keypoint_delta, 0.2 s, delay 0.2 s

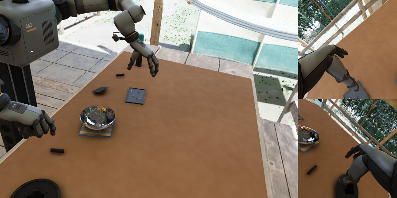R -288 536 563, 16 99 5, 99 -16 0, 44, tips 17 4 124, 27 85 125, 6 44 75, -13 40 67. L 18 488 973, 0 100 0, -96 0 29, 96, tips 17 13 122, 29 -106 123, 6 -107 125, -18 -107 121. Base. Camera 1478, 6 55 83, 99 -10 0

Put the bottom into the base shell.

R491516475542496499493496521t500515500i498480500m500500500r500499500 L500500500 B500500500
